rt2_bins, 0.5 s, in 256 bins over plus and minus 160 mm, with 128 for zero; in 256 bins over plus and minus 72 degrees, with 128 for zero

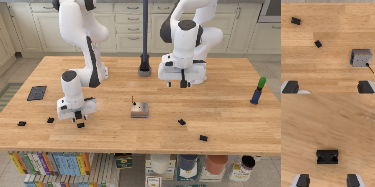R 556 -349 58, 0 0 -100, -36 93 0, 50. L 581 162 312, 0 0 -100, 0 -100 0, 80. Camera 1416 6 894, -79 -2 -61, -2 100 0

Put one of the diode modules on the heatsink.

0 127 127 104 128 128 128 96 128 128 128 128 128 128 0
